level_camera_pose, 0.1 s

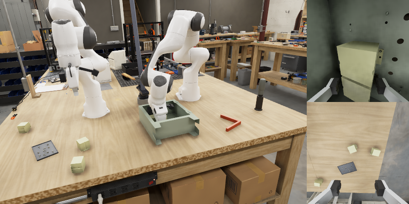R -352 263 845, 0 100 1, 33 1 -95, 62. L -17 535 1099, -13 91 39, 30 41 -86, 64. Camera 582, -2 37 93, 100 5 0
R412566461500600501533501405062 L496634525487591539530541414064

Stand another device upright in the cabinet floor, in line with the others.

R412566461499600500533501405062 L496633525487591539530541414069
